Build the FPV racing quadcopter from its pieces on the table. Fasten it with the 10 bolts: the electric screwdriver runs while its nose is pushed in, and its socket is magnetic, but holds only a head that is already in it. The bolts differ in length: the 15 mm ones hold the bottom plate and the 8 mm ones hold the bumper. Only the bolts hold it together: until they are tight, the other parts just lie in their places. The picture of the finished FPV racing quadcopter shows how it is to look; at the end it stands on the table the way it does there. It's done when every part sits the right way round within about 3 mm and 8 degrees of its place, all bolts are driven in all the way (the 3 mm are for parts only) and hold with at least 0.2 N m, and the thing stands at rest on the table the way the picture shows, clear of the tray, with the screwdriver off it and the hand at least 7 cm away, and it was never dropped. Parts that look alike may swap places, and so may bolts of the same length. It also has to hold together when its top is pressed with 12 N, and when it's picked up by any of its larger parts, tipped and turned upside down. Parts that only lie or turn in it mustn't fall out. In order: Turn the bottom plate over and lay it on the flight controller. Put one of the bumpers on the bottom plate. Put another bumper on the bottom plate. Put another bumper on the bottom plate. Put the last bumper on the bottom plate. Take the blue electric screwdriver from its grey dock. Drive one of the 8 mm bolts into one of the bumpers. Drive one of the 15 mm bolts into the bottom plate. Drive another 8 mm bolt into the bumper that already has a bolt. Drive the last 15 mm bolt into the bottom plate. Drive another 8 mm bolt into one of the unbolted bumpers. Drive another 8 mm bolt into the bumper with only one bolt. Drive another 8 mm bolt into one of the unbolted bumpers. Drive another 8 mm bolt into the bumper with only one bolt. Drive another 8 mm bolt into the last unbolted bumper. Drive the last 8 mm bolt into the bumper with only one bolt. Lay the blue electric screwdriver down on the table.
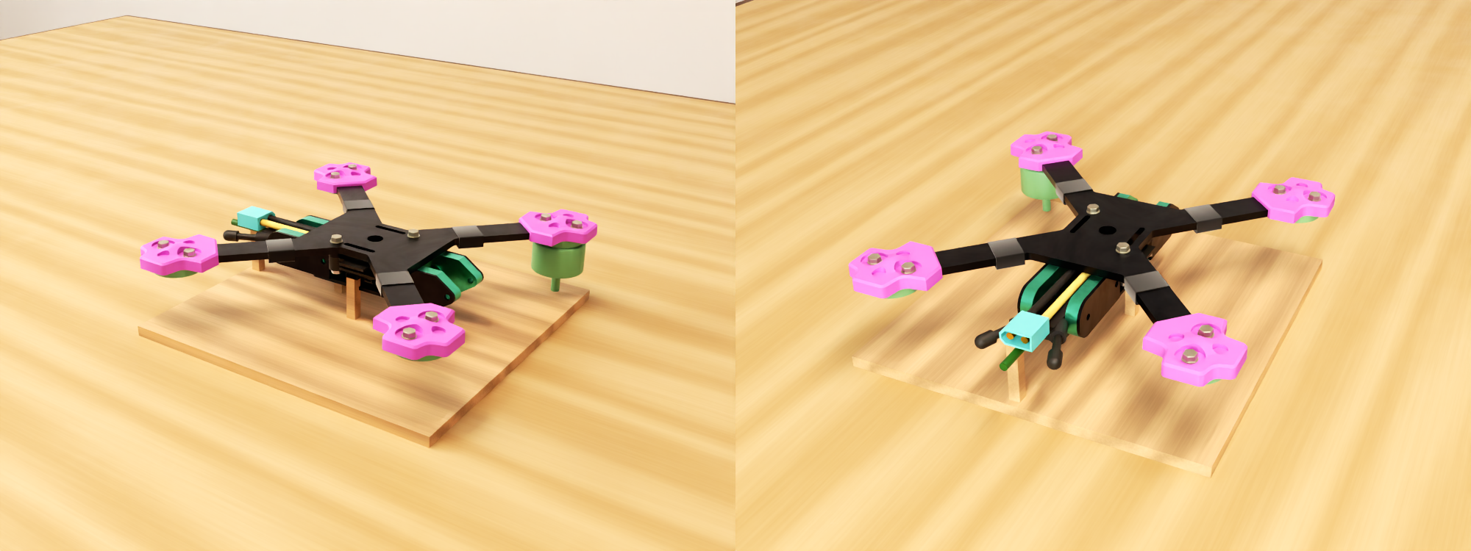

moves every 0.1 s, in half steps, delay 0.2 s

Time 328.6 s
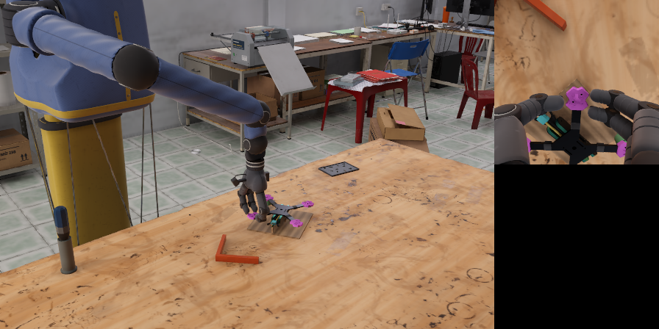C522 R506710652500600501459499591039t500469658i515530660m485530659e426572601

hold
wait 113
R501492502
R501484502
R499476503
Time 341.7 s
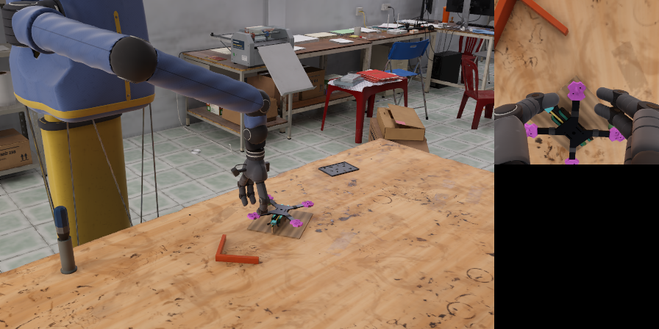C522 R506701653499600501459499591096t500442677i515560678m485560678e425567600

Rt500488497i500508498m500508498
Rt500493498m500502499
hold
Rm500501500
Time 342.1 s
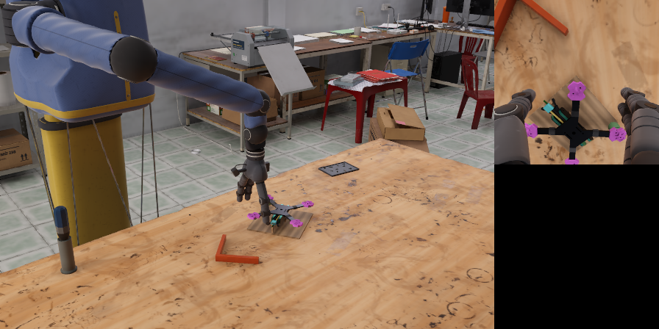C522 R506701653499600501459499591152t500409677i515590678m485590678e425567600

hold
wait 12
R498494501
R496482500
R492470497499502498500
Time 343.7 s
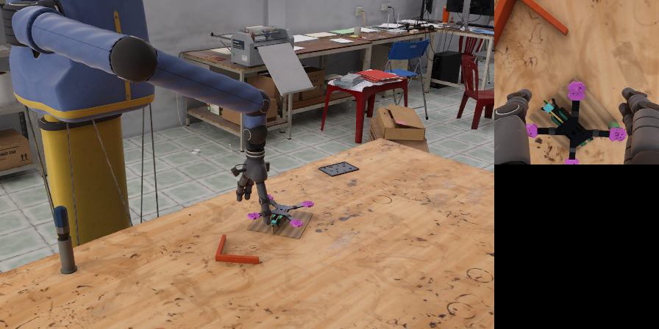C522 R506701652499600501459499591152t500408677i515591678m485591678e425566600

R487458495500508500500
R480450494498516501500
R473440495498526501500
R468428493500536500500t500507500i500492500m500493500e470466470
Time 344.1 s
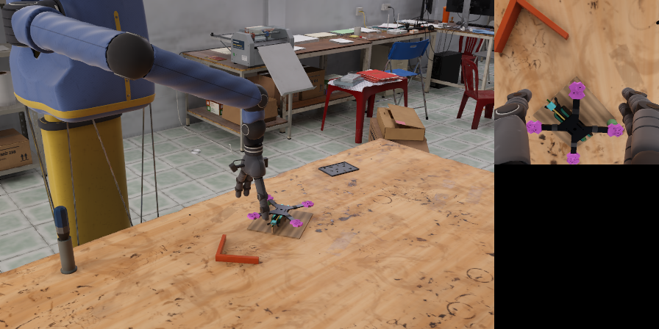C522 R504695651500600501462499593152t500408677i515591678m485591678e422562596

R460418486501546502500t500512500i500487500m500487500e468434471
R451416477501550502500t500511500i500488500m500488500e461426465
R438428472501552502500t500509500i500489500m500489500e450434460
R423444468501552502500t500507500i500488500m500489500e439436456
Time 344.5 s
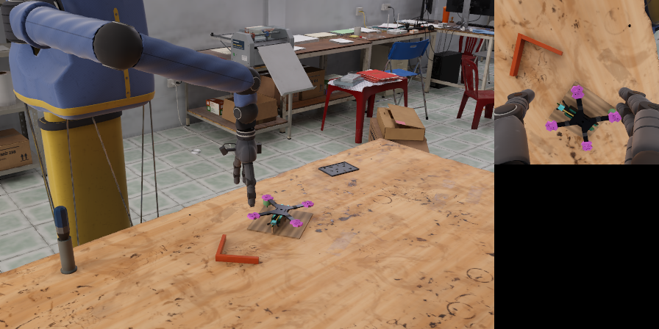C522 R495677648500600500495500600136t500419677i515578678m485578678e414549589

R411460463501552502500t500506500i500488500m500489500
R406474461501552502500t500506499i500488500m500489500e417488447
R408482458501552502500t500507499i500488500m500488500
R408494460501552502500t500508500i500488500m500488500
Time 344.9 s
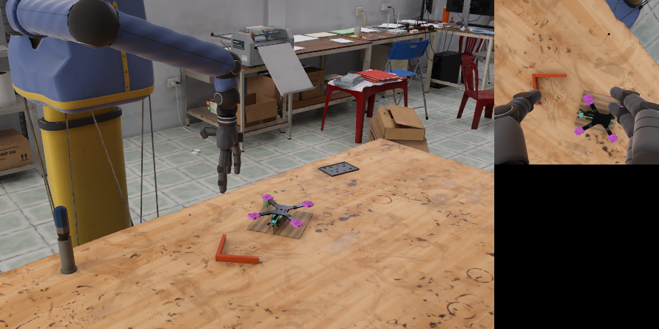C522 R477668640500600500533500594114t500428677i515564678m485565678e399540578

R407494463501552502500t500509500i500488500m500488500e413508453
R404500466499552503500t500509500i500490500m500488500
R405500464499552503500t500509500i500495500m500495500
R406496461501552502500t500509500i500496500m500496500e403508460
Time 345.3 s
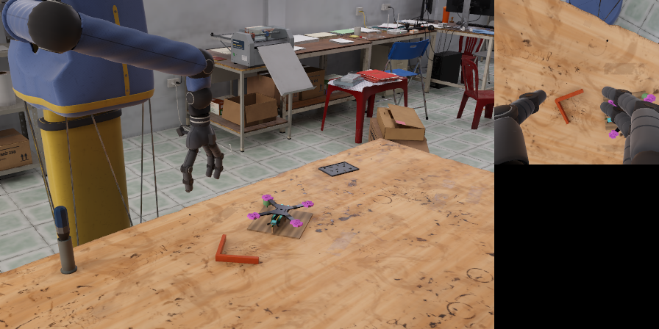C522 R459668633500600500562500578092t500437677i515551678m485552678e381542568

R403500460501550502500t500510500i500498500
R404498462501550502500t500499500e391522464
R407498463501552502500t500501500i500496500m500496500
R407500463504552503500t500502500m500496500
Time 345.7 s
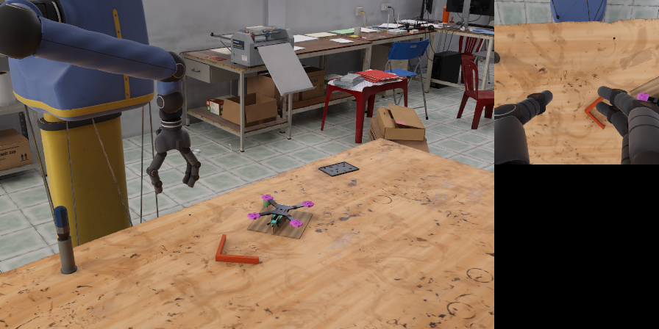C522 R436667623500600500589500545076t500448677i515546678m485547678e359544559

R408498460513550505500
R411498458523548507500t500503500
R422498462531542505500t500504500i500503500m500502500
R431498467536538501500i500503500
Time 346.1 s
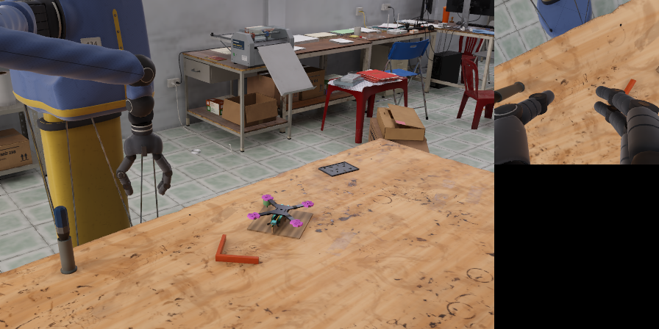C522 R419668616499600507599500514071t500449677i515543678m485543678e330549554

R434498470539536497500
R434500470538534495500e339530520
R434500470537532493500
R434502470536534492500
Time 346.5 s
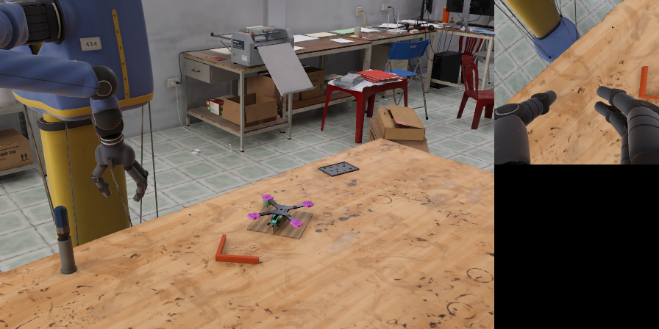C522 R402667608506594535598500482070t500453677i515545678m485545678e296556556

R432504473535534490500
R432500473535536485500
R432500473536536483500
R426502471534538479500
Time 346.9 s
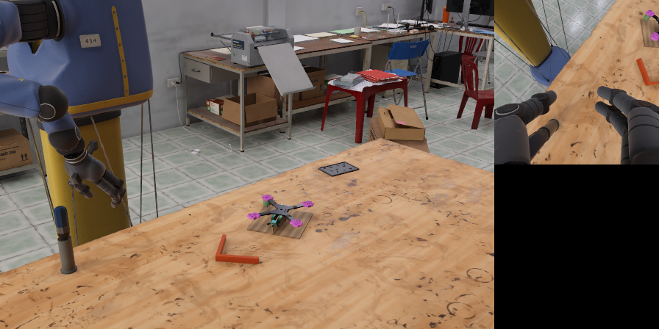C522 R390668603521583552592501462070t500453677i515545678m485545678e265561566

R424502470533538477500
R419504470535542472500e363512593
R414508468537546467500
R414512468534546464500
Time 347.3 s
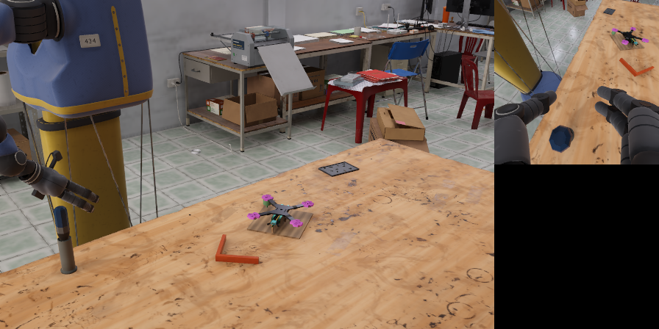C522 R375668597547564561579501438070t500453677i515545678m485545678e236563583

R424512472526540465500
R436520478521534470500
R444522480517532472500
R454526487514530473500
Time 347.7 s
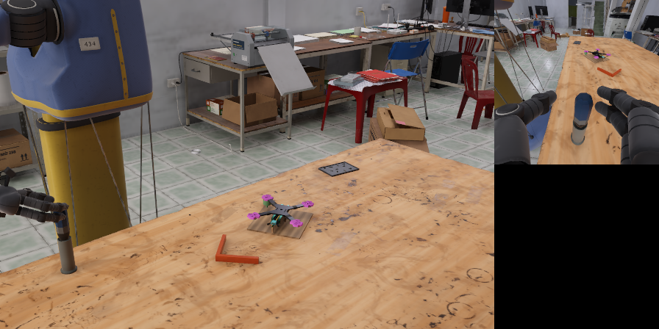C522 R359670590576537553557500418070t500453677i515546678m485545678e219562598

R465530492513526476500
R473532495511524477500
R479534497509522478500
R484538499507522479500
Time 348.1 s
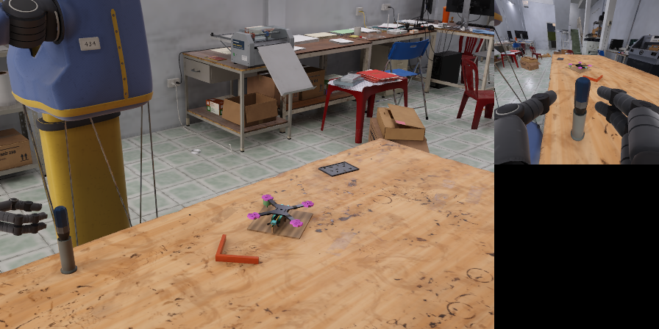C522 R350675586590518540540501409070t500453677i515546678m485545678e218564599

R493536503506520480500
R504532509504516485500
R517524512504510489500
R526512512
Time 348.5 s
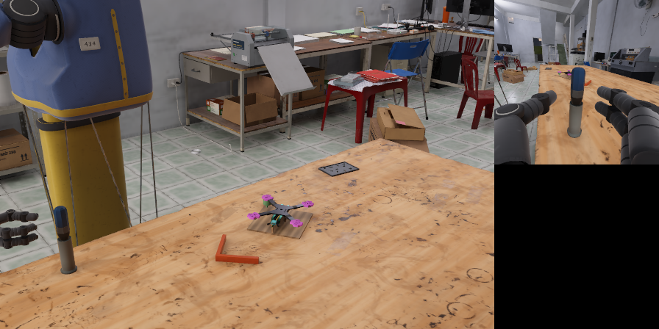C522 R346683585596503526526500404070t500453677i515546678m485545678e224574594

R524502508
hold
R504498505
hold
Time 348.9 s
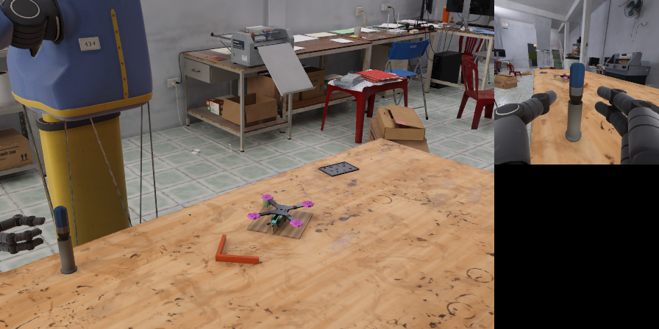C522 R350685586597500525525500403070t500453677i515546678m485545678e227578592

hold
hold
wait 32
R505496506500506500500
R515494513500514500500
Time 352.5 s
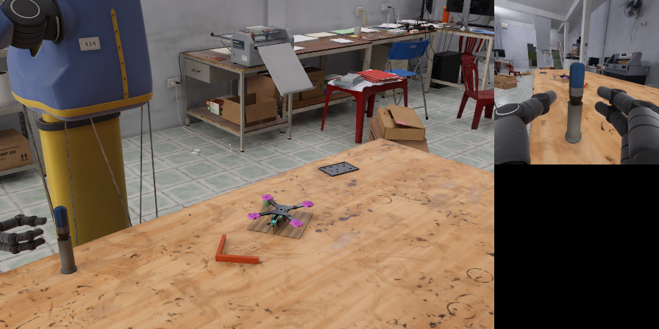C522 R351685586597500525525500403070t500453677i515546678m485545678e228578592

R525496519500522500500
R531496523500528500500
R530496521500528500500
R526496516500524500500
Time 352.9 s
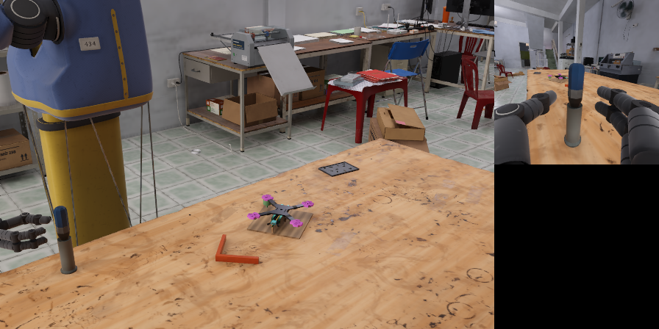C522 R354685588599500514514500401070t500453677i515546678m485545678e227580592

R526498512500518500500
R529498508500510500500
R529498506498504501500
R526498503
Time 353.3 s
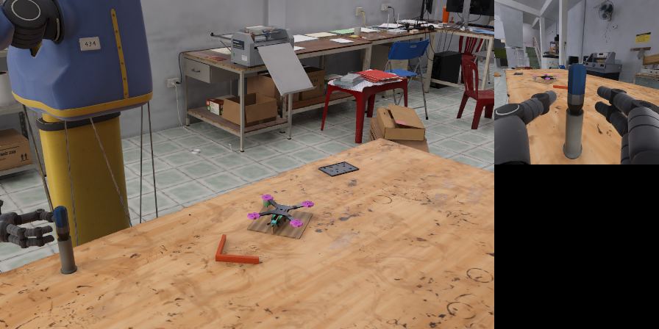C522 R361685590600500498498500400070t500453677i515546678m485545678e229583592

R521496503e514508489
R517496503
R512496501
R505496502
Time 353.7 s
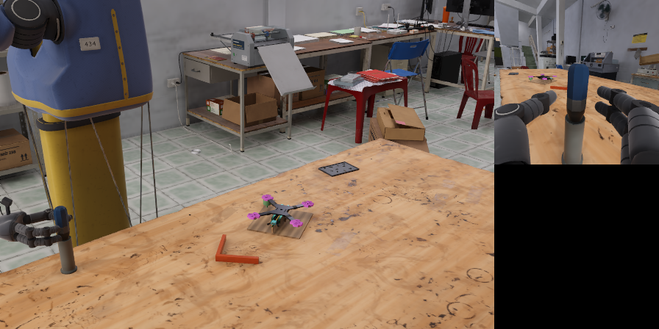C522 R366685590600500497497500400070t500453677i515546678m485545678e231584590

hold
Rt500505500i500495500m500495500
hold
Rt500505500i500495500m500495500
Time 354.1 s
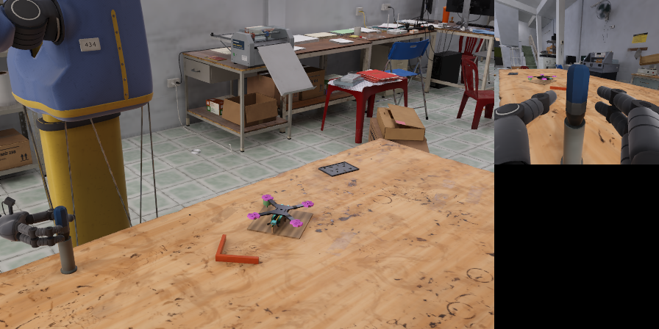C522 R367685590600500497497500400065t500455677i515543678m485543678e231584590

Rt500505500i500495500m500495500
Rt500505500i500495500m500495500
Rt500505500i500495500m500495500
Rt500506500i500495500m500494500
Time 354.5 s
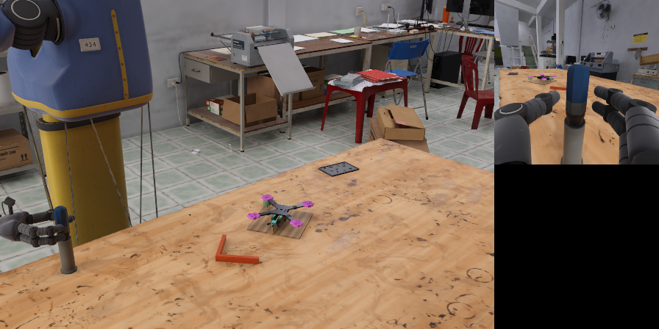C522 R367685590600500497497500400055t500461677i515538678m485538678e231584590

Rt500506500i500495500m500494500
Rt500506500i500495500m500494500
Rt500506500i500495500m500494500
Rt500506500i500495500m500494500
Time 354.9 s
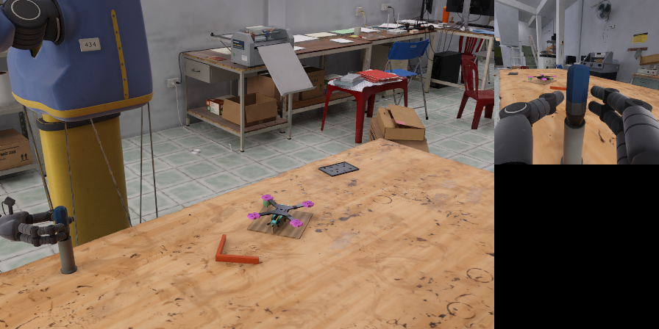C522 R367685590600500497497500400041t500468677i515532678m485531678e231584590

Rt500506500i500495500m500494500
Rt500501500i500495500m500494500
Ri500495500m500499500
Rt500503499i500499500m500498499
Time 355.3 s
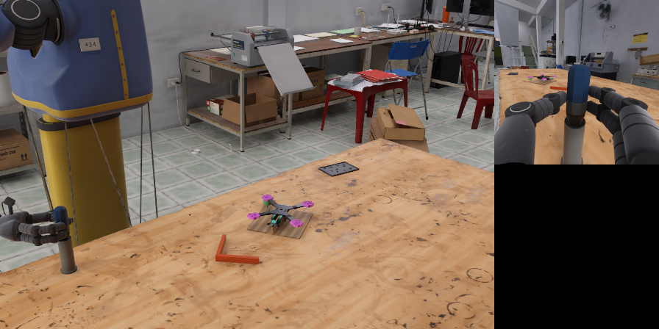C522 R367685590600500497497500400031t500472677i515527678m485526679e231584590

Rt500514496i500494498m500491497
Rt500522492i500487495m500484494
Rt500526489i500482493m500480493
hold
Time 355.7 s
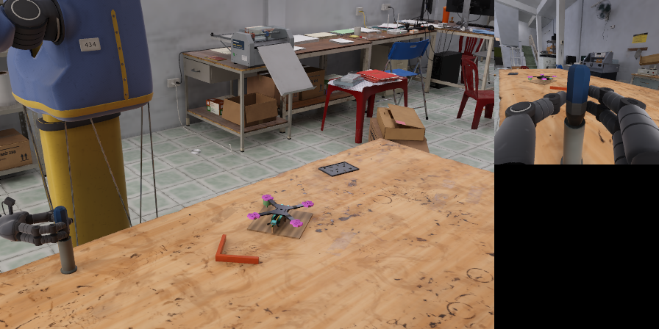C522 R367685590600500497497500400028t500474677i515525678m485525678e231584590

Ri500482494m500480493
hold
hold
hold
hold
hold
hold
hold
Rt500524490
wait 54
R499492503
R499484503
R499472503
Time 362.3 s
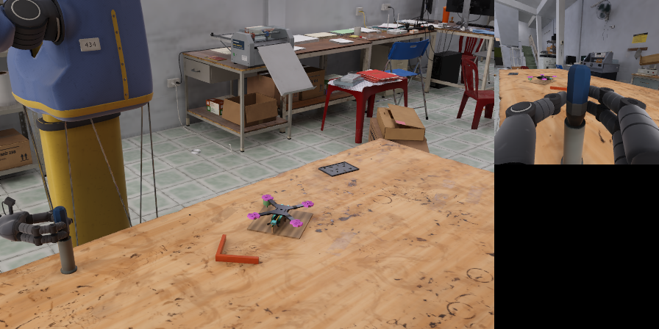C522 R367685590600500497497500400028t500475676i515525678m485525678e231584590

R500460504
R499448503500500500500
R499436503
R499426503
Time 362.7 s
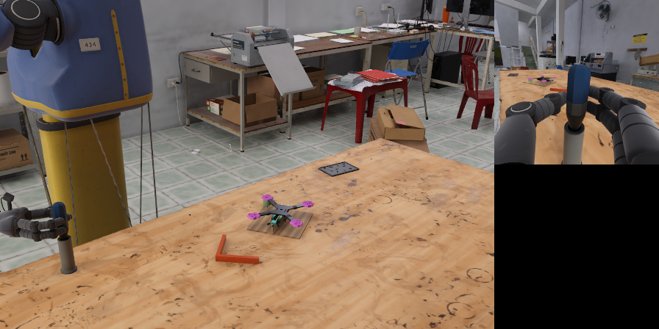C522 R366678590600500497497500400028t500475676i515525678m485525678e227579592

R499418503
R501418502
R503420501
R503424501
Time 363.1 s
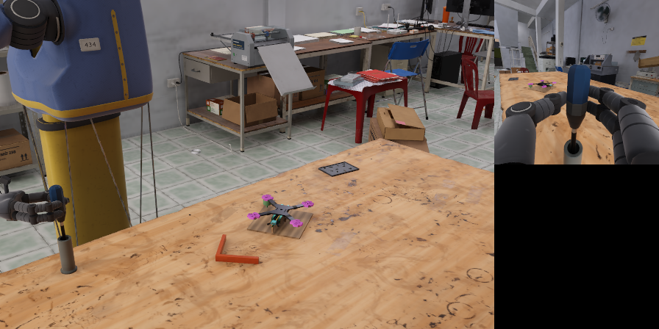C522 R366664590600500497497500400028t500475676i515525678m485525678e219568599

R503426501
R501440502t500524491
R499458503
R499476503
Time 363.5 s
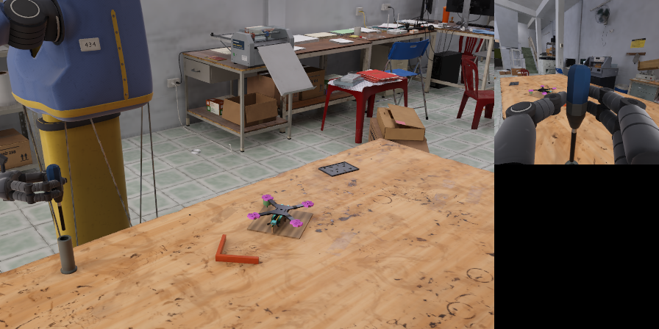C522 R367649590600501497497500400028t500475676i515525678m485525678e212560605

hold
hold
hold
hold
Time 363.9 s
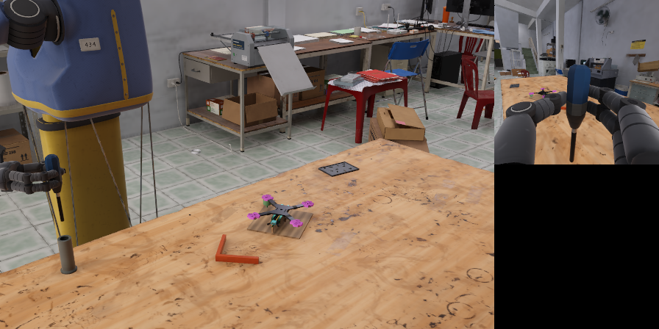C522 R367645590600500497497500400028t500475676i515525678m485525678e211558607

hold
B499504500
B498510501
B498516501
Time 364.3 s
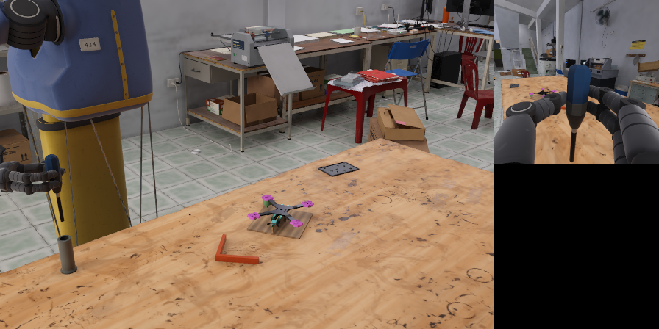C522 R367646590600500497497500400028t500475676i515525678m485525678e211558607

B497522501
B496528501
B494533501
B493539502
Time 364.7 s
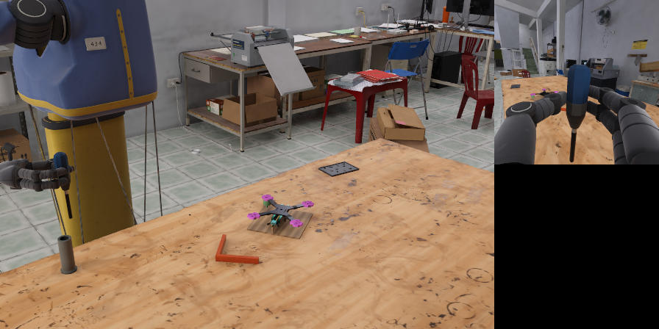C522 R375645599600500497497500400028t500475676i515525678m485525678e218558614

B493545502
B492550502
B491554502
B491558503
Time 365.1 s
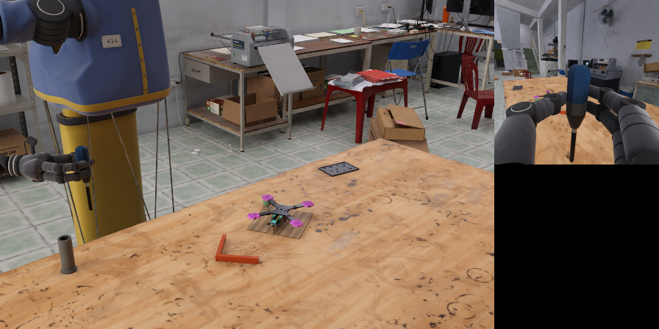C522 R388645614600500498498500400028t500475676i515525678m485525678e230558627

B491562503
B490565503
B489568503
B488571503
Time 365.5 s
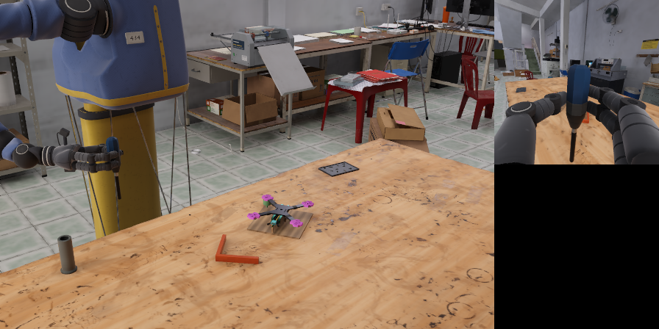C522 R407645634600500499499500400028t500475676i515525678m485525678e249558646

B488573503
B488574503
B488574503
B488575503
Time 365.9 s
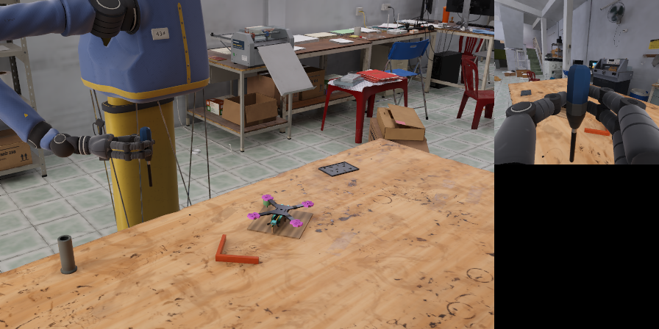C522 R428645658600500500500500400028t500475676i515525678m485525678e270558668

B488575503
B488574503
B488573503
B489571503
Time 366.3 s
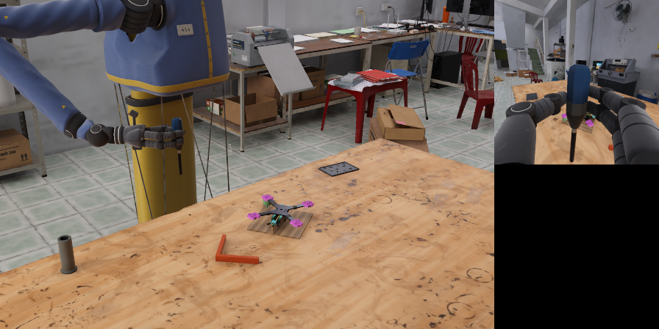C522 R450645683600500501501500400028t500475676i515525678m485525678e291558691

B489569503
B489566503
B490563503
B491559503
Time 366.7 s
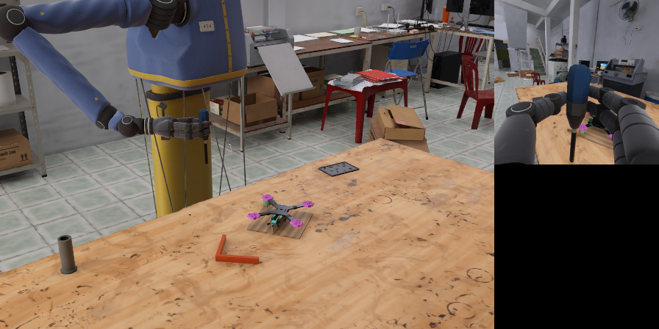C522 R470645706600500501501500400028t500475676i515525678m485525678e311558713

B491555502
B492550502
B493545502
B493541502
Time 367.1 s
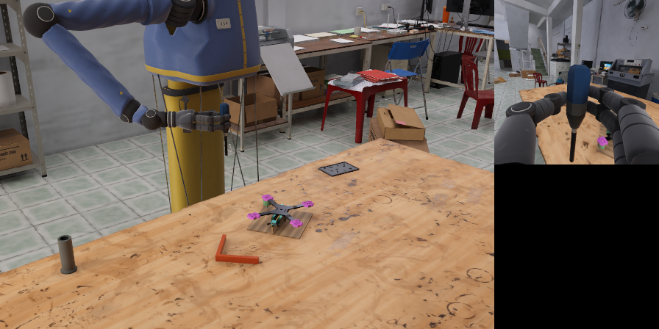C522 R483645722600500502502500400028t500475676i515525678m485525678e327558731

B494535502
B495529501
B496523501
B497518501
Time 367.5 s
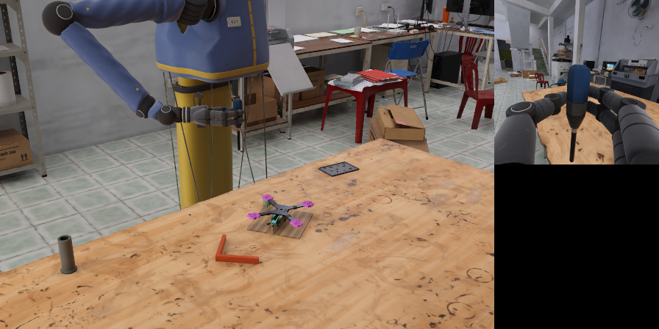C522 R493645734600500503503500400028t500475676i515525678m485525678e337558742

B499511500
B500505500
hold
hold
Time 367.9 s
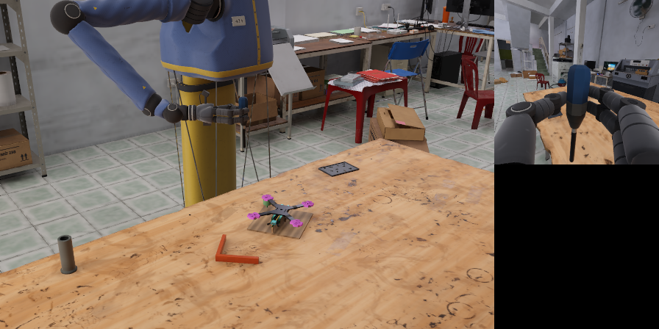C522 R497645739600500503503500400028t500475676i515525678m485525678e341558746

hold
hold
hold
hold
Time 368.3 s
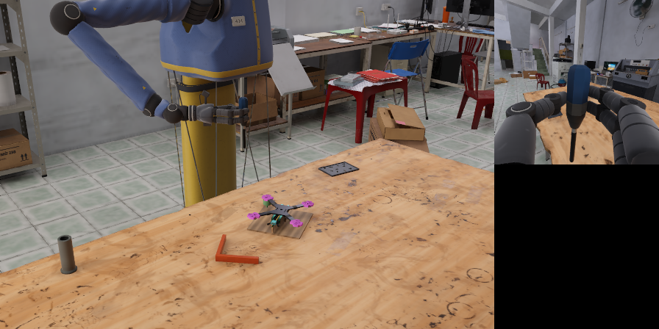C522 R497645738600500503503500400028t500475676i515525678m485525678e341558746

hold
hold
hold
hold
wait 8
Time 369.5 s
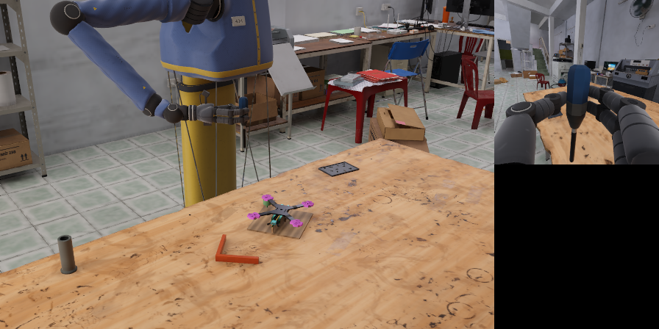C522 R497645738600500503503500400028t500475676i515525678m485525678e341558746

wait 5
Ri500481493
hold
hold
Ri500482494
hold
hold
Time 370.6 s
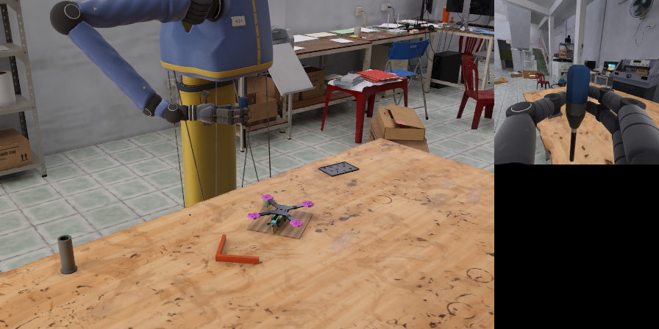C522 R497645738600500503503500400028t500475677i515525677m485524678e341558746

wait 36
Ri500483494
hold
hold
hold
hold
hold
hold
hold
hold
hold
hold
hold
hold
Rt500525490
hold
hold
hold
hold
hold
hold
hold
hold
hold
hold
hold
R502492504
R505484506
R512478507
R529484508500498500500
R540494510499494503500
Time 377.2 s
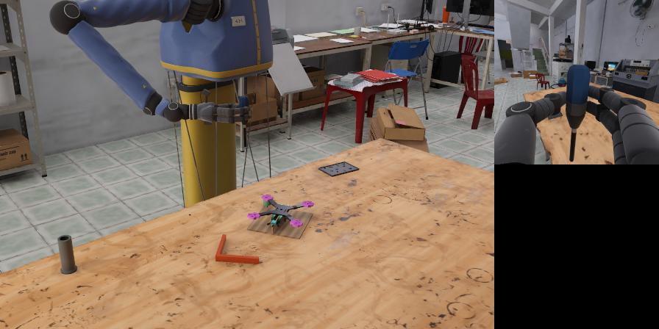C522 R498643739600500503503500400028t500475677i515525677m485524678e340558747

R538500506498484505500
R530500503498472510500
R532504502498458514500
R538508504495448518500
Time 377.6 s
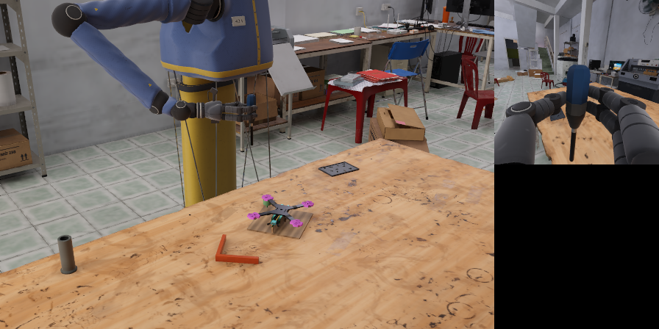C522 R506644740598505518518500402028t500475677i515525677m485524678e343560744

R546512502493440519500
R552512502492438520500
R552510502489438519500
R551508504486438518500e613532417
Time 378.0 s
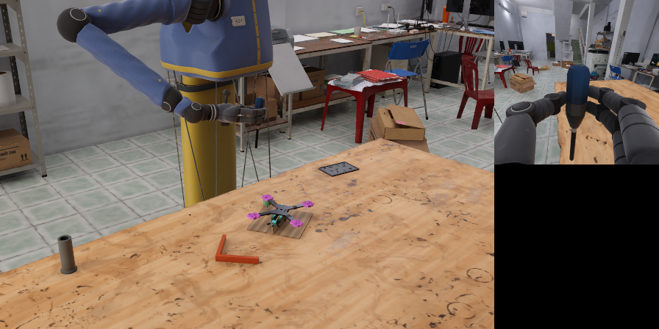C522 R514647741584516551552500414027t500475677i515524677m485524678e353566735

R550506507485442516500i500483495
R549506510485442514500
R549506510486446511500
R542508509485452510500
